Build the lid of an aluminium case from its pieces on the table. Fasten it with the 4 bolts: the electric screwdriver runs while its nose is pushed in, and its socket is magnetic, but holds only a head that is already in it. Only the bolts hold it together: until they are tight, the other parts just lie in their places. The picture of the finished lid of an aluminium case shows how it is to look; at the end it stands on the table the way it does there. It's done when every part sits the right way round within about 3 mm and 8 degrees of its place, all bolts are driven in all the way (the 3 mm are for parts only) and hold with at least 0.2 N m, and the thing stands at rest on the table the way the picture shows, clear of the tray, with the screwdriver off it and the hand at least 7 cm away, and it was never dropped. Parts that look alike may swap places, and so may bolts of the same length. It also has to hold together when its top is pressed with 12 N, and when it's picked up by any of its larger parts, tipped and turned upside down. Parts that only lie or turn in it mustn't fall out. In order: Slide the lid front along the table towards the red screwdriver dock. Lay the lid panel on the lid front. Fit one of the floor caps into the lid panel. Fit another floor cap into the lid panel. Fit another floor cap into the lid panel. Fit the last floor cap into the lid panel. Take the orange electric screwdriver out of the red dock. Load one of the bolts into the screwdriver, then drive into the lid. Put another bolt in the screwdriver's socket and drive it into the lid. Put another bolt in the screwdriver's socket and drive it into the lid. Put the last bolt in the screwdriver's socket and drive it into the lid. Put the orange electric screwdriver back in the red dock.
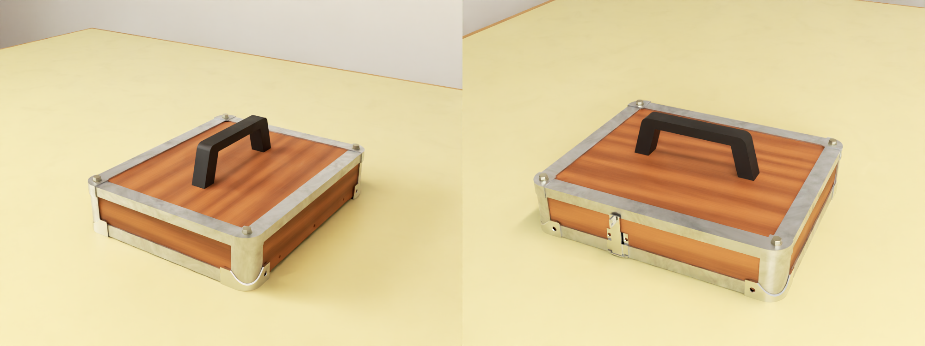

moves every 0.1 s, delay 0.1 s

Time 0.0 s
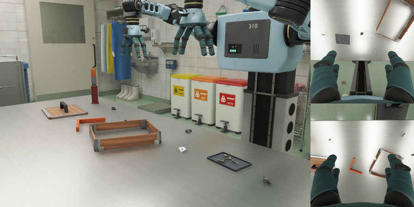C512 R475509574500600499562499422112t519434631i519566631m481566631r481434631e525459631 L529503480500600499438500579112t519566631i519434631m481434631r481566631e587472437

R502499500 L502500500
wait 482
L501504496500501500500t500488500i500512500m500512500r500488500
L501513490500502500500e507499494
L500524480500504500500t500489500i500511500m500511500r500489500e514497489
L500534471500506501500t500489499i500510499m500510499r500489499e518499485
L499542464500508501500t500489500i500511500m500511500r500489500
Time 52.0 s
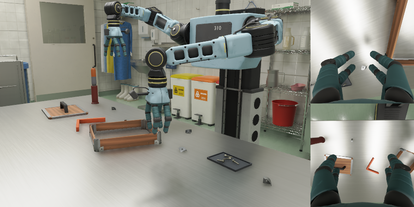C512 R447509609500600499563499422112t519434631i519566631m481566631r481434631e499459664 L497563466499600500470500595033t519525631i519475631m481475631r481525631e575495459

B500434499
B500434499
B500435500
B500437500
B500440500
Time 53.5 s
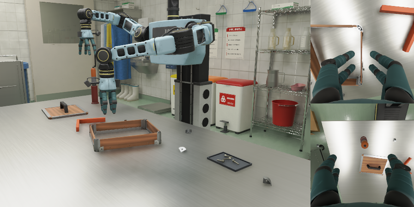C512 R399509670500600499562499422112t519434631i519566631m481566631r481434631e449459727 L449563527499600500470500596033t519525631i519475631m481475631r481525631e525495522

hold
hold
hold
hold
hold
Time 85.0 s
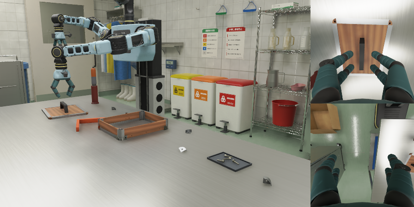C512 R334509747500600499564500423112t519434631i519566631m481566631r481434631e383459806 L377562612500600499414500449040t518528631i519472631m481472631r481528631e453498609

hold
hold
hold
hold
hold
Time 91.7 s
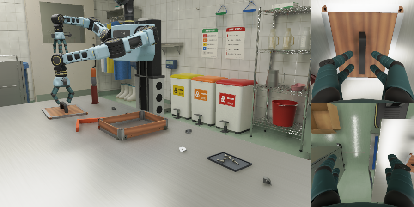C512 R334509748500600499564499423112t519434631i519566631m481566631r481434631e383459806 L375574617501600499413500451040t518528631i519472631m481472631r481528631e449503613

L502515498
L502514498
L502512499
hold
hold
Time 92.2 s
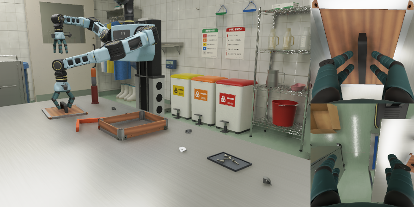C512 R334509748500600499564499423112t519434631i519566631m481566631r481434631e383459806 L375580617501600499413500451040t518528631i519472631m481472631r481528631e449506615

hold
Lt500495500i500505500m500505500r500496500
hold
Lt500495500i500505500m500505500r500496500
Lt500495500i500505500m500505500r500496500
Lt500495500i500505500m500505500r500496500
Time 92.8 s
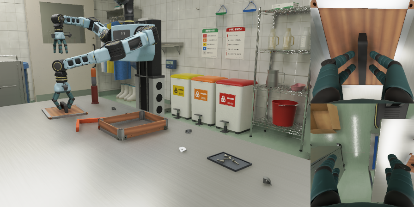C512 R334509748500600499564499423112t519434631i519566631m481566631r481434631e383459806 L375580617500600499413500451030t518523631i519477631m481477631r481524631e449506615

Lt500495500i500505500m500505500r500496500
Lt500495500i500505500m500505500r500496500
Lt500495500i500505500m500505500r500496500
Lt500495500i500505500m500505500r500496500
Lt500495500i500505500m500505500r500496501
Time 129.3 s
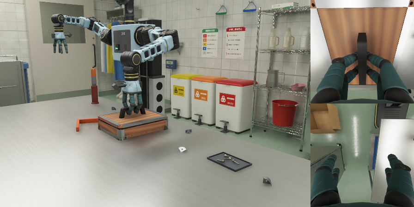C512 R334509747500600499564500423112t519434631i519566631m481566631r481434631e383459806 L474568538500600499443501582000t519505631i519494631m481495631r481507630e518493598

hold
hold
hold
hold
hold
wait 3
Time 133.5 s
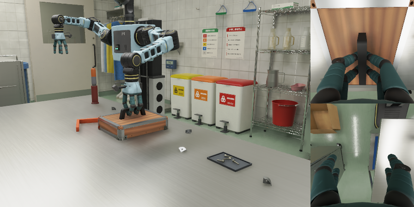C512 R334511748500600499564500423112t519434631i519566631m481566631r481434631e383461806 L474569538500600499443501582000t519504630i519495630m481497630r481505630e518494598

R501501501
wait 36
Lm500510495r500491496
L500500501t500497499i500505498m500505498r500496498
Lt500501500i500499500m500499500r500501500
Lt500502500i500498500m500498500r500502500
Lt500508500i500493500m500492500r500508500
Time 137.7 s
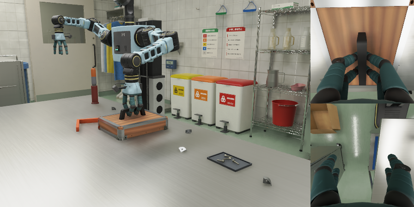C512 R334511748500600499564500423112t519434631i519566631m481566631r481434631e383461806 L474570538500600499443501582000t519505631i519494631m481495631r481507630e518495598

Lt500520500i500481500m500480500r500520501
Lt500521500i500480500m500479500r500519501
Lt500515500m500484500
Li500492500r500507500
hold
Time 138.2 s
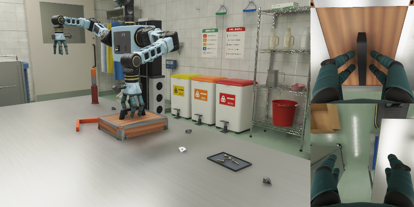C512 R334511748500600499564500423112t519434631i519566631m481566631r481434631e383461806 L474570538500600499443501582038t519528631i519474631m481474631r481526631e518495598

hold
L501496501
L501491500
L501483500
L501476501
L501474501
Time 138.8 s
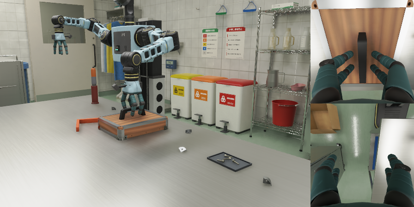C512 R334511747500600499564500423112t519434631i519566631m481566631r481434631e383461806 L474566538500600499443501582039t519528631i519472631m481472631r481528631e519493599

L500477501
L500484501
L500491501
hold
hold
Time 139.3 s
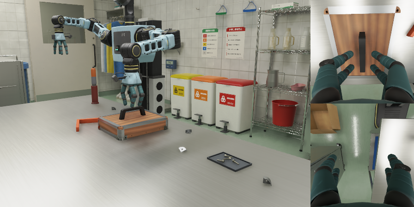C512 R334511748500600499564500423112t519434631i519566631m481566631r481434631e383461806 L474559538500600499443501582039t519528631i519472631m481472631r481528631e520492599

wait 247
L500499501t500495500i500505500m500505500r500494500
L498495505500506500500t500489500i500511500m500511500r500488500
L495491510500513500500t500491500i500508500m500508500r500492500
L491487517500521500500t500494498i500511497m500510497r500490497
L489484522500527500500t500485494i500524490m500523490r500477490
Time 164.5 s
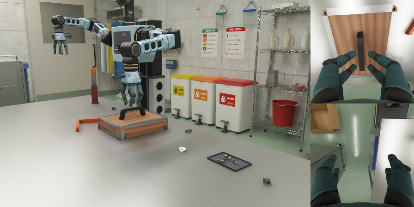C512 R334511747500600499564500423112t519434631i519566631m481566631r481434631e383461806 L473557540500600499451501587022t519519631i519481631m481481631r481519631e521491599

L488483525501530500500t500478489i500534481m500534481r500466481
L488484526501531500500t500479490i500530482m500530482r500470482
L490487523501527500500t500487495i500518490m500521489r500479488
L492490518501521501500t500508505i500486507m500489506r500511506
L495493511501513501500
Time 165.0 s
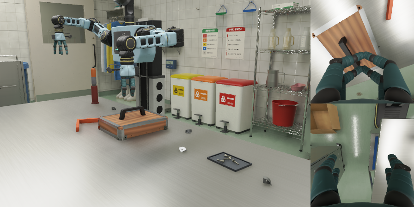C512 R334511748500600499564500423112t519434631i519566631m481566631r481434631e383461806 L468551549500600499487501599000t519508626i519498625m481495625r481505626e525490601

Lr500510504
hold
hold
L501500501
hold
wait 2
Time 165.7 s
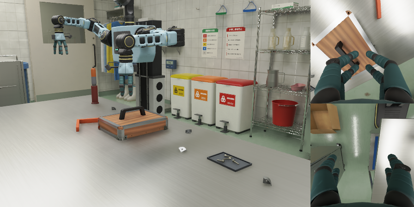C512 R334511748500600499564500423112t519434631i519566631m481566631r481434631e383461806 L467550552499600500498500600015t519516631i519484631m481484631r481516631e526490601

B500504500
B500510500
B500516500
B500522500
B500528499
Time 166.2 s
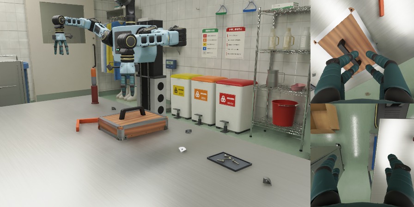C512 R337511744500600499564499423112t519434631i519566631m481566631r481434631e385461803 L469550548500600500498500600015t519516631i519484631m481484631r481516631e528490598

B500533499
B501539499
B501544499
B500549499
B500553500
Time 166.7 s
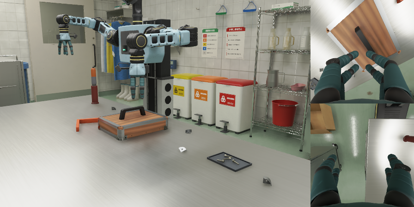C512 R351511727500600499563499423112t519434631i519566631m481566631r481434631e401461784 L483550530500600500499500600015t519516631i519484631m481484631r481516631e543490579

B500557499
B500560499
B500563499
B501566499
B501568499
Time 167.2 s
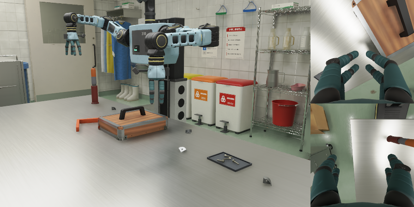C512 R372511702500600499563499422112t519434631i519566631m481566631r481434631e421461759 L503550505500600500499500600015t519516631i519484631m481484631r481516631e563490554

R501499500 B501570499
B500571499
B500571499
B501571499
B501570499
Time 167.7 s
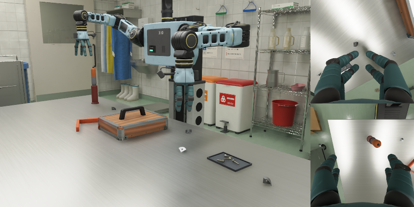C512 R396511672500600499563500422112t519434631i519566631m481566631r481434631e445461730 L526550475499600500499500600015t519516631i519484631m481484631r481516631e586490524

B500569498
B500567499
B501566499
B501563499
B500559499
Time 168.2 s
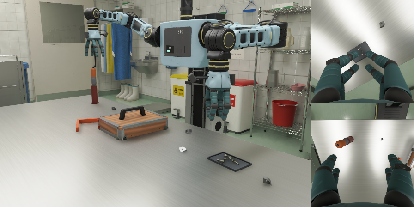C512 R416511647500600499562500422112t519434631i519566631m481566631r481434631e463461707 L546550449499600500500500600015t519516631i519484631m481484631r481516631e603490501

B500556499
B500552499
B501547499
B500542499
B500538499
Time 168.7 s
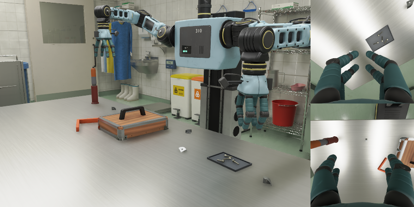C512 R435511624500600500562500422112t519434631i519566631m481566631r481434631e485461681 L564550425499600500500500600015t519516631i519484631m481484631r481516631e623490474

B500532500
B501526500
B500520500
B500515499
B500508500
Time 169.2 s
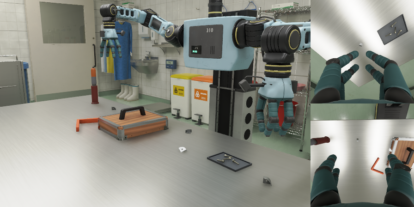C512 R443511613500600500562500422112t519434631i519566631m481566631r481434631e493461671 L571550415499600500500500600015t519516631i519484631m481484631r481516631e631490464

hold
hold
hold
hold
hold
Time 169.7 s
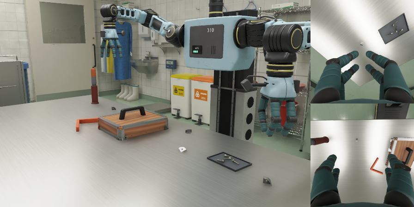C512 R443511613500600499562499422112t519434631i519566631m481566631r481434631e493461670 L572550415500600500500500600015t519516631i519484631m481484631r481516631e632490463

hold
hold
hold
hold
hold
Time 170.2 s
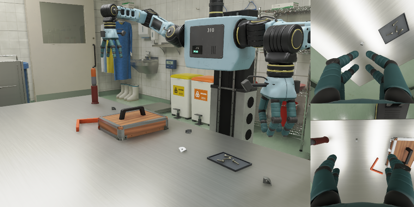C512 R443511613500600499562500422112t519434631i519566631m481566631r481434631e493461670 L572550415499600500500500600015t519516631i519484631m481484631r481516631e632490463

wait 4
L501506500
L503517499
L506532498500499500500
L509545498
L510550499
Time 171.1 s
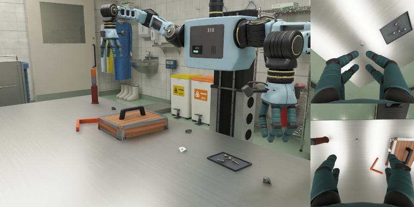C512 R443511613500600499562499422112t519434631i519566631m481566631r481434631e493461670 L572555414500600500500500600015t519516631i519484631m481484631r481516631e631490463

L509545501499499500500
L506532501
hold
L502506501
hold
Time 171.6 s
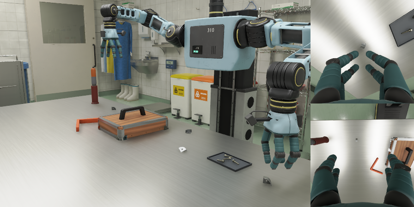C512 R443511613500600499562500422112t519434631i519566631m481566631r481434631e493461670 L575572414500600500499500600015t519516631i519484631m481484631r481516631e630493463

hold
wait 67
L500500501
L500506501
L500513501
L500517501
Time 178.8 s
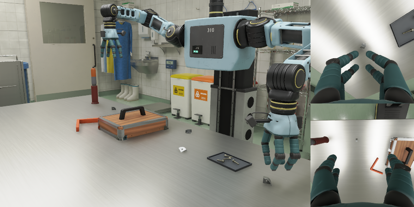C512 R443511613500600499562500422112t519434631i519566631m481566631r481434631e493461670 L575573414500600499499501600015t519516631i519484631m481484631r481516631e630493463

L500516501
L500514502
L500513502
L500512502
L501511501
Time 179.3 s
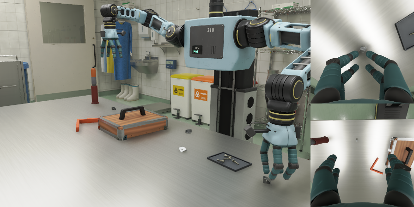C512 R443511613500600499562500422112t519434631i519566631m481566631r481434631e493461670 L575580414500600500499500600015t519516631i519484631m481484631r481516631e628496462

L499507500
L498504498
L497501497
L498500496
L497499496
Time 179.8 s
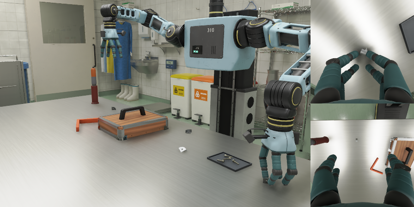C512 R443511613500600499562500422112t519434631i519566631m481566631r481434631e493461670 L575583414500600500499500600015t519516631i519484631m481484631r481516631e626497461

L498499496
L498495497
L499491500
L496489502
L492491504
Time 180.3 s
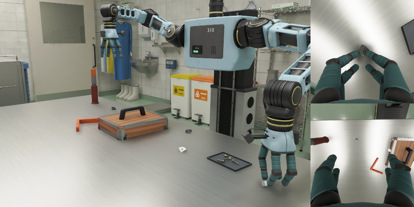C512 R443511613500600499562500422112t519434631i519566631m481566631r481434631e493461670 L574582412500600500499500600015t519516631i519484631m481484631r481516631e626497461

L487495504
L484499504
L487500502500499500500
hold
hold
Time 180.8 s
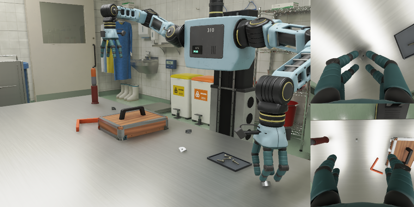C512 R443511613500600499562500422112t519434631i519566631m481566631r481434631e493461670 L568580414500600500498500600015t519516631i519484631m481484631r481516631e623498460

hold
hold
hold
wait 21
L501503500
L501507499
